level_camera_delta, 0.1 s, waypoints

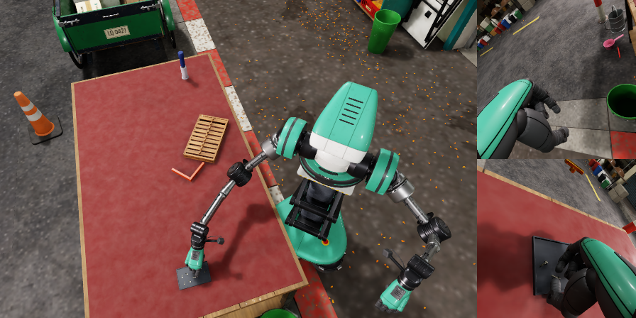R -207 1577 464, -1 100 -3, -24 -3 -97, 2, tips 17 34 107, 18 60 108, 7 43 74, -10 40 66, -21 39 59. L 496 1318 265, -1 100 0, 67 0 74, 14, tips 15 -26 124, 15 -67 126, 6 -43 75, -10 -40 66, -21 -39 59. Base. Camera 1579, -1 83 56, 100 2 0

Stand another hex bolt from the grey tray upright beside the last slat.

R500502500500500500501t501500500i500500500m500500500r500500500l500500500 L500500499499501500500t500500500i500500499m500500500r500500500l500500500 B500500500
